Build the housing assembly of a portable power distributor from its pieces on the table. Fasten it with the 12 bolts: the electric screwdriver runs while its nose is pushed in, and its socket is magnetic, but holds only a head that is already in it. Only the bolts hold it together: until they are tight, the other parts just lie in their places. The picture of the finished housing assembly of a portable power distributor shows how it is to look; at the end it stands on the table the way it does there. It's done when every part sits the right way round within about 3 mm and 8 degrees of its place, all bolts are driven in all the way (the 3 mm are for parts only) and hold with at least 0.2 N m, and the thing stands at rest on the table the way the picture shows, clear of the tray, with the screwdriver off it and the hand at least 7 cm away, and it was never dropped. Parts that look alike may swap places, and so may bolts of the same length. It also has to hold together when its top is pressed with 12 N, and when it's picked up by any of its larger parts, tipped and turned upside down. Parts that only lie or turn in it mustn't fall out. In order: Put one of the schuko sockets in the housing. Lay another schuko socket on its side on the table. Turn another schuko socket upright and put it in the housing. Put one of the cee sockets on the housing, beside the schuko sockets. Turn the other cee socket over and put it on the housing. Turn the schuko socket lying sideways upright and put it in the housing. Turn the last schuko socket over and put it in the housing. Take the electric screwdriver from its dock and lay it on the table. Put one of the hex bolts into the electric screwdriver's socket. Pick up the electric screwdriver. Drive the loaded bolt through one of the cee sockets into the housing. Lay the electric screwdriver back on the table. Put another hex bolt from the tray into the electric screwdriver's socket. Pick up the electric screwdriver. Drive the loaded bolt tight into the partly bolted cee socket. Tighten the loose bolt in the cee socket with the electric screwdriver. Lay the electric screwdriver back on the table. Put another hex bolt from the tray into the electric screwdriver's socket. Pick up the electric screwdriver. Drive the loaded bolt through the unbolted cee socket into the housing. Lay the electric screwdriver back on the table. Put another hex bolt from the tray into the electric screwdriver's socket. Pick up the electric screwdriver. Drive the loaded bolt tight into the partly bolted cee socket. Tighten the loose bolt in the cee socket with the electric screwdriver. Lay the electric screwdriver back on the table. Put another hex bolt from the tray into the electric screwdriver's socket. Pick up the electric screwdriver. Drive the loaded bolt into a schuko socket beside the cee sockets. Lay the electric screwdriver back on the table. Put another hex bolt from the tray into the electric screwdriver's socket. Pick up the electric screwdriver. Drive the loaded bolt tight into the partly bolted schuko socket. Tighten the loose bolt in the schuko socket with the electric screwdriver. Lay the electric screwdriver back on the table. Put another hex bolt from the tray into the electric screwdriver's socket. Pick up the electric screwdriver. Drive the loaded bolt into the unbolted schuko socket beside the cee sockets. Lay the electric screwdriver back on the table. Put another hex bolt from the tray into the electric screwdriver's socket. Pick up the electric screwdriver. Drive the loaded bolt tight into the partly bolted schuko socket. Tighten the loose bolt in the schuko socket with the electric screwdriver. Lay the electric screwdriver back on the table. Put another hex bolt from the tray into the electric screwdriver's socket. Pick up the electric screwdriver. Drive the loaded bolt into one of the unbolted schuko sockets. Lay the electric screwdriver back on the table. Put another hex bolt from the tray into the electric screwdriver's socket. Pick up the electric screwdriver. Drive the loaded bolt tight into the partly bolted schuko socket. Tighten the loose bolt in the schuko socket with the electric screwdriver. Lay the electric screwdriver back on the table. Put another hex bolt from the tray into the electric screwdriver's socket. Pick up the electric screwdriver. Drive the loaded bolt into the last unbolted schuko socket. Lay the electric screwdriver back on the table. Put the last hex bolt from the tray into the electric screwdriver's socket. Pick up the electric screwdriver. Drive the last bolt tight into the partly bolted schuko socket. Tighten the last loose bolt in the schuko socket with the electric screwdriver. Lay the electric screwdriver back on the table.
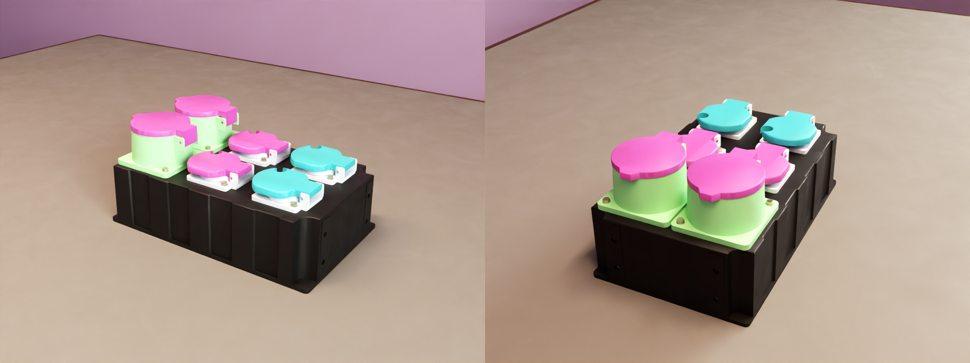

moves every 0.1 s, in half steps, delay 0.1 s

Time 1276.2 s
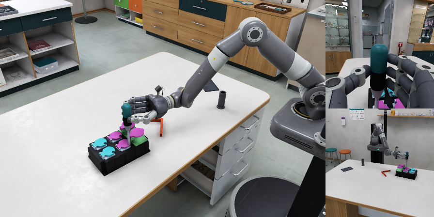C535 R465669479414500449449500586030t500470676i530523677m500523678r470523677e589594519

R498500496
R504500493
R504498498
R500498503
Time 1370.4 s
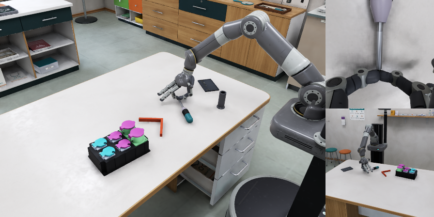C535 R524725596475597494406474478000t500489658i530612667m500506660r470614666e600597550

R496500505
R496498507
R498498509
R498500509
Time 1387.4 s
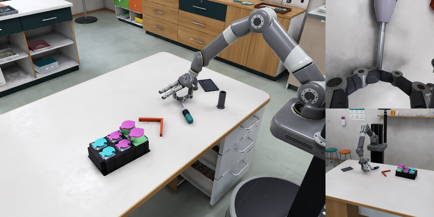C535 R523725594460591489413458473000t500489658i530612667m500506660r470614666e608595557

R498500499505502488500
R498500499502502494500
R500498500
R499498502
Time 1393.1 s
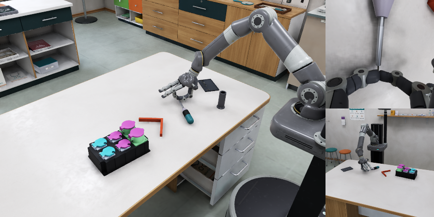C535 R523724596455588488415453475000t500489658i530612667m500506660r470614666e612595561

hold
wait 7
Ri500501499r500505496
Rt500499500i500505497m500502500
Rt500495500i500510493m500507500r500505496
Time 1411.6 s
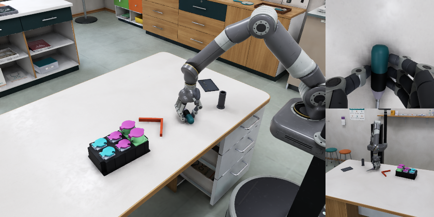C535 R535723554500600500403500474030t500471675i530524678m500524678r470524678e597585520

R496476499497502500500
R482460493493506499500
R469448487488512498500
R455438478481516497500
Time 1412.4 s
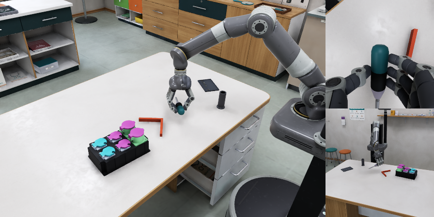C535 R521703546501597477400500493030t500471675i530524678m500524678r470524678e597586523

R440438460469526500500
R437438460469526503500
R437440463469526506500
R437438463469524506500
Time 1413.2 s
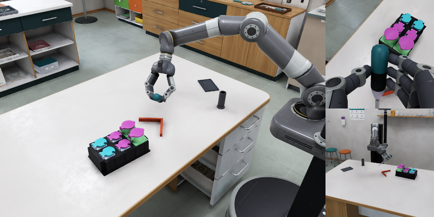C535 R493675527480577440405500531030t500471675i530524678m500524678r470524678e593593530

R434440463471526512500
R436444462472526515500
R437448460470528517500
R434454455471530520500
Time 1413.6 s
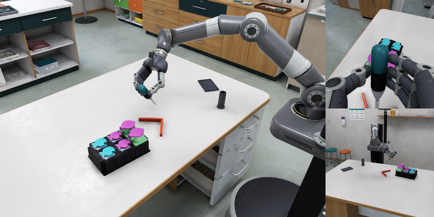C535 R478662519461560430412500548030t500471675i530524678m500524678r470524678e593593531

R426460448471532522500e502492486
R423470446471532525500
R423480446471532528500
R423490449473534527500
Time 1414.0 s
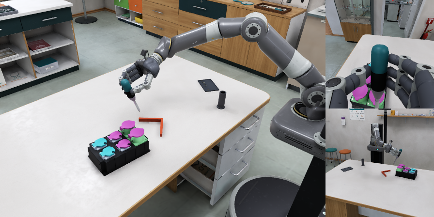C535 R461654508438536430425499566030t500471675i530524678m500524678r470524678e593593530

R423498449474534528500
R432504451478530526500
R442516460482528524500
R459526471487522518500
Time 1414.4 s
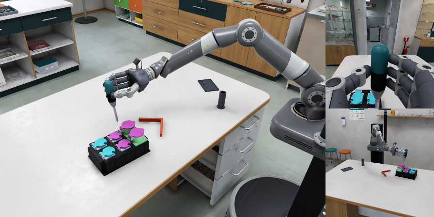C535 R445653497419510442442500581030t500471675i530524678m500524678r470524678e588598529

R474538481493516512500
R488538490496508507500
R498538496
R501528498
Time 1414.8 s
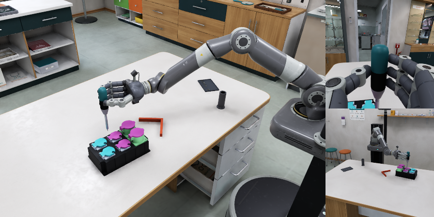C535 R439661494414500450450499586030t500471675i530524678m500524678r470524678e583607529

R503518500
R503508500
hold
hold
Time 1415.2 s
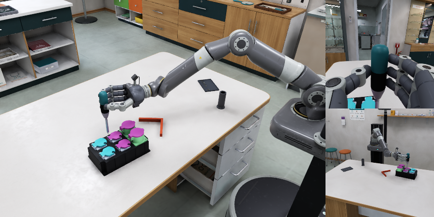C535 R440664494414500450450499586030t500471675i530524678m500524678r470524678e582609529

hold
hold
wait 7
Ri500486495
hold
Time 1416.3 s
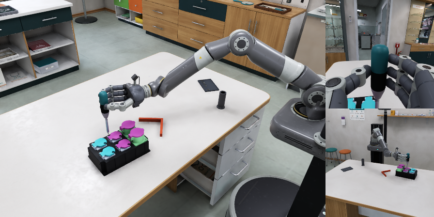C535 R440664494414500450450499586030t500471675i530524678m500524678r470524678e582609529

hold
hold
hold
hold
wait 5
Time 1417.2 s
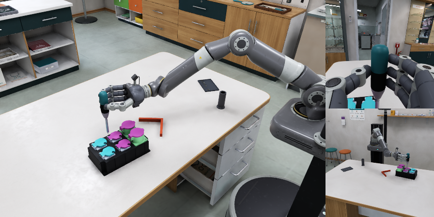C535 R440664494414500450450499586030t500471675i530524678m500524678r470524678e582609529

hold
hold
hold
hold
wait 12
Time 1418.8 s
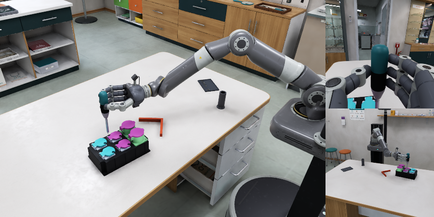C535 R440664494414500450450499586030t500471675i530524678m500524678r470524678e582609529

hold
hold
hold
hold
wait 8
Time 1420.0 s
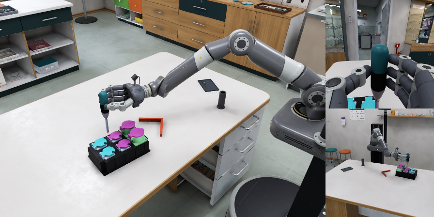C535 R440664494414500450450499586030t500471675i530524678m500524678r470524678e582609529

hold
hold
hold
hold
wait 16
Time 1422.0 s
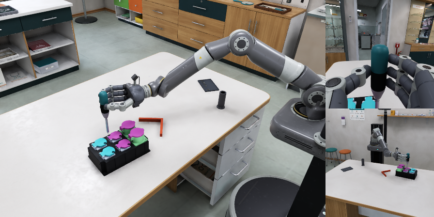C535 R440664494414500450450499586030t500471675i530524678m500524678r470524678e582609529

R503500500
R505504497
R505510497
R503512500
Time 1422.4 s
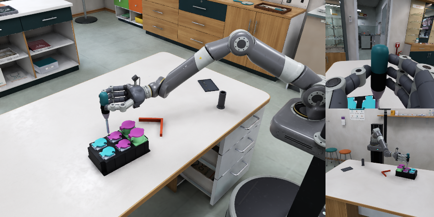C535 R440665494414500450450499586030t500471675i530524678m500524678r470524678e582609529

R500512500
R501508498
R503504497
R503502497
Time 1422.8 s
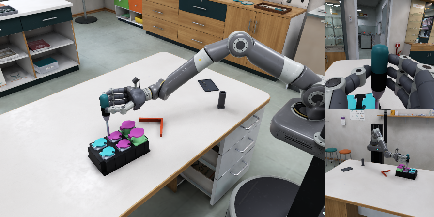C535 R440668494414500450450499586030t500471675i530524678m500524678r470524678e581611529

hold
R505500504
R503498505
R499498504
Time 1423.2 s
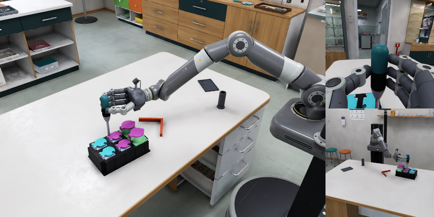C535 R441669494414500450450499586030t500471675i530524678m500524678r470524678e581611529

R496498499
R501498493
hold
R506498500
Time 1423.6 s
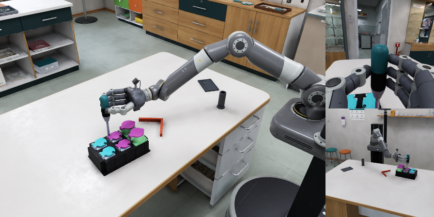C535 R441669493414500450450499586030t500471675i530524678m500524678r470524678e581611529

R503500505
R498500506
R494502500
R498502493
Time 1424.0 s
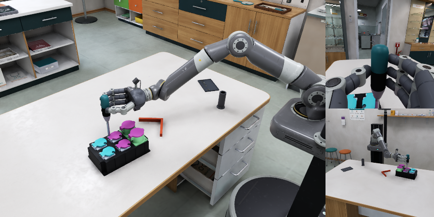C535 R440669494414500450450500586030t500471675i530524678m500524678r470524678e581611529

R504502495
R507502501
Rm500486495
R499504502i500487496
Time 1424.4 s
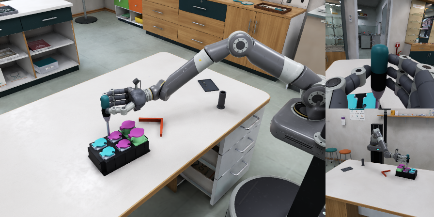C535 R441669493414500450450499586030t500471675i530524678m500524678r470524678e581611529

R497504500498500499500
hold
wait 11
R500500500
R500496500
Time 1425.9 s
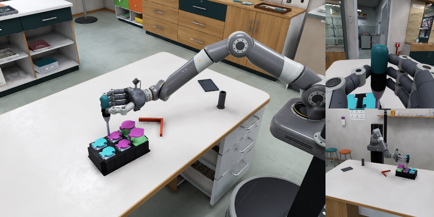C535 R441669493414500450450500586030t500471675i530524678m500524678r470524678e581611529

R502494501
R502490501
hold
hold
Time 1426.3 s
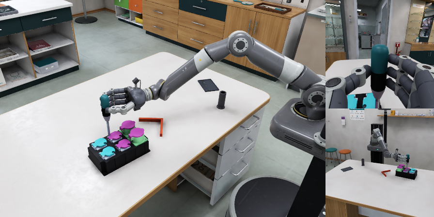C535 R441668494414500450450500586030t500471675i530524678m500524678r470524678e581611529

hold
hold
hold
hold
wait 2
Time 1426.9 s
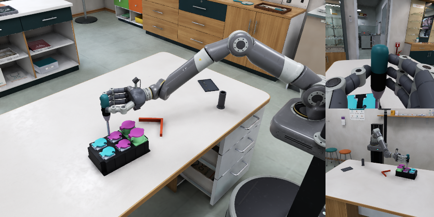C535 R441668494414500450450500586030t500471675i530524678m500524678r470524678e581610529

hold
hold
hold
hold
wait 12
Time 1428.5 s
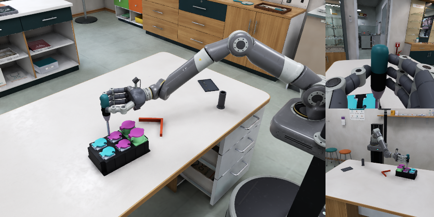C535 R441668494414500450450500586030t500471675i530524678m500524678r470524678e581610529

hold
hold
hold
hold
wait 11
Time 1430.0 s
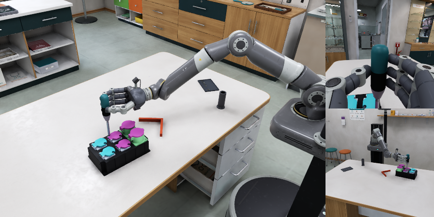C535 R441668494414500450450500586030t500471675i530524678m500524678r470524678e581610529

hold
hold
hold
hold
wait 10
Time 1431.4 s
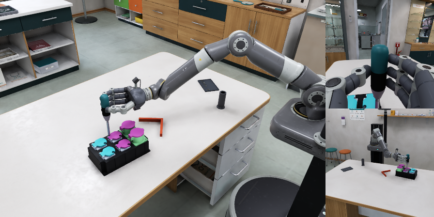C535 R441668494414500450450500586030t500471675i530524678m500524678r470524678e581610529

hold
hold
hold
hold
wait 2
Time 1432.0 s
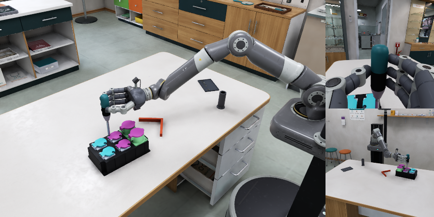C535 R441668494414500450450500586030t500471675i530524678m500524678r470524678e581610529

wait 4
R500498500
R498500499
hold
R500500497
R503500497
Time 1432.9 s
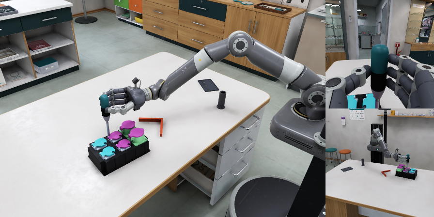C535 R440668493414500450450500586030t500471675i530524678m500524678r470524678e581611529

R504502498
R500502503
R498500506
R497500500
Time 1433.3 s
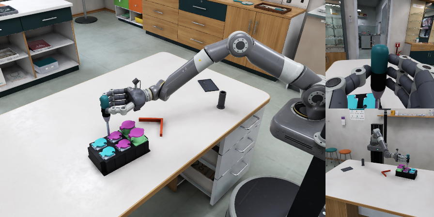C535 R440669493414500450450500586030t500471675i530524678m500524678r470524678e581611529

R498500496
R504498493
R507496498
R503496505
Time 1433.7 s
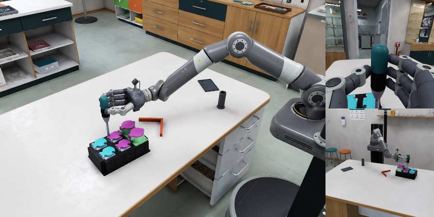C535 R440669493414500450450500586030t500471675i530524678m500524678r470524678e581611529

R498498509
R495500503
R496498499
R501498496
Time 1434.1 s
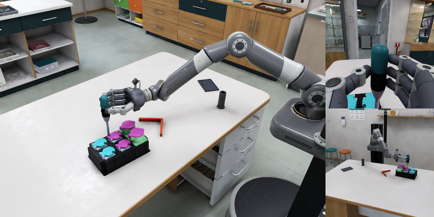C535 R440669494414500450450500586030t500471675i530524678m500524678r470524678e580612529

R507498498
R506498502
R503498505
R500500503
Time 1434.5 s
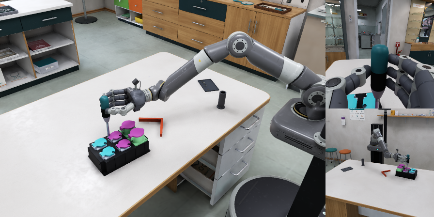C535 R441669494414500450450500586030t500471675i530524678m500524678r470524678e581611529

R500500500
hold
hold
hold
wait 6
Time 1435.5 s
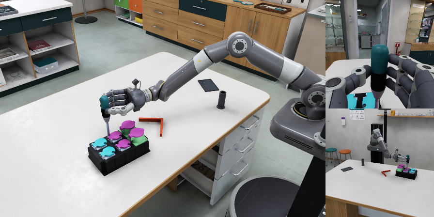C535 R440670494414500450450500586030t500471675i530524678m500524678r470524678e581612529

hold
hold
hold
hold
hold
hold
hold
hold
hold
hold
Rm500487496
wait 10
Rr500487496
hold
hold
hold
hold
hold
Rt500524491
hold
hold
R500498503
hold
R500498503
